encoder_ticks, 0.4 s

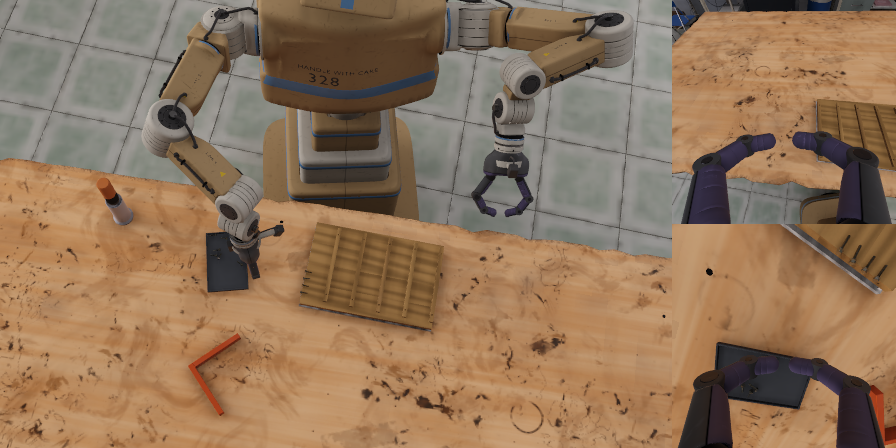R joints 110 26 -114 83 -72 15 134, 469 -245 45, 3 4 -100, 97 23 4, 10, tips 0 -14 130, 0 13 130. L joints 142 56 -113 138 -70 -17 -105, 458 298 233, 74 -6 -67, -9 -100 0, 17, tips 0 17 130, 0 -16 130. Torso joints 376. Base. Camera 1052 -116 1742, -37 4 -93, 5 100 2
3294,2342,754,2997,1228,2222,3574,10,0,-14,130,0,13,130,3660,2681,759,3614,1252,1859,854,17,0,17,130,0,-16,130,376,0,0,2048

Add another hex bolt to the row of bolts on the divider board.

3290,2344,760,2993,1217,2219,3611,10,0,-13,130,0,13,130,3661,2681,759,3614,1251,1860,854,17,0,17,130,0,-16,130,375,0,0,2048
